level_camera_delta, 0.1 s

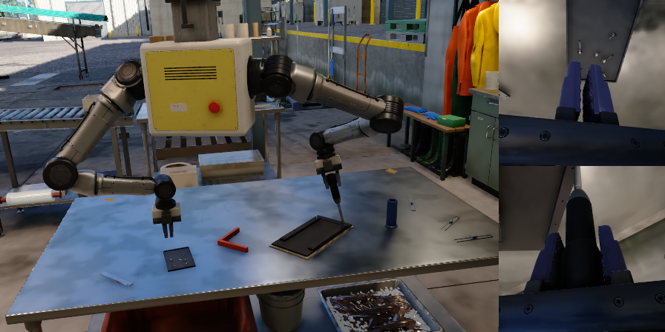R 286 623 1662, 19 94 -29, 96 -24 -14, 35. L -320 710 1489, -2 100 5, 99 1 17, 8. Base. Camera 819, -2 31 95, 100 5 0

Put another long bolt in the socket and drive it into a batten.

R481504504497501488465 L501500500500500500501 B500500500
